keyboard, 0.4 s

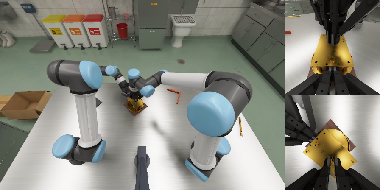R -54 744 510, 0 100 2, 100 0 -9, 9. L -99 787 565, 54 50 -68, -78 -2 -63, 1. Camera 856, 0 80 60, 100 0 0

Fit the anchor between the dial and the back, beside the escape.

R> x9 L> r1 z14
